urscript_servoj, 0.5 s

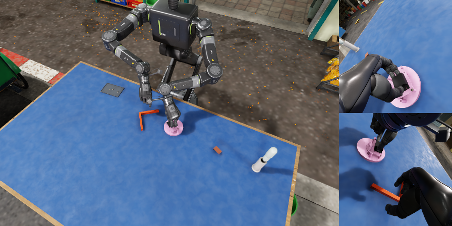R joints 87 14 -96 89 54 -57 53, 521 78 87, 0 0 -100, 83 56 0, 32, tips 15 14 124, 15 79 125, 6 43 74, -10 40 66, -21 39 59. L joints 72 35 -76 84 35 -97 100, 587 263 60, 0 0 -100, -58 -82 0, 29, tips 15 -25 124, 24 -69 125, 6 -69 125, -10 -43 56, -22 -42 51. Torso joints 251. Base. Camera 1174 557 1065, -52 -27 -81, -45 89 -1
servoj([1.5235, 0.2378, -1.6733, 1.5596, 0.9453, -0.9943, 0.9218]) # right
rq_move(171) # right
set_thumb([0.015, 0.014, 0.124]) # right
set_index([0.015, 0.079, 0.125]) # right
set_middle([0.006, 0.043, 0.074]) # right
set_ring([-0.010, 0.040, 0.066]) # right
set_little([-0.021, 0.039, 0.059]) # right
servoj([1.2597, 0.6066, -1.3256, 1.4707, 0.6141, -1.6853, 1.7503]) # left
rq_move(178) # left
set_thumb([0.015, -0.025, 0.124]) # left
set_index([0.024, -0.069, 0.125]) # left
set_middle([0.006, -0.069, 0.125]) # left
set_ring([-0.010, -0.043, 0.056]) # left
set_little([-0.022, -0.042, 0.051]) # left
set_torso([0.251])
set_base([0.000, 0.000, 0.0000])

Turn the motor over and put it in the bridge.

rq_move(170) # right
set_thumb([0.015, 0.015, 0.124]) # right
set_middle([0.007, 0.043, 0.074]) # right
set_ring([-0.010, 0.040, 0.065]) # right
set_little([-0.021, 0.039, 0.060]) # right
servoj([1.2595, 0.6002, -1.3351, 1.4724, 0.5911, -1.6827, 1.7557]) # left
rq_move(218) # left
set_thumb([0.016, -0.034, 0.122]) # left
set_index([0.023, -0.065, 0.124]) # left
set_middle([0.006, -0.066, 0.124]) # left
set_little([-0.022, -0.041, 0.051]) # left
set_base([0.000, 0.000, 0.0001])
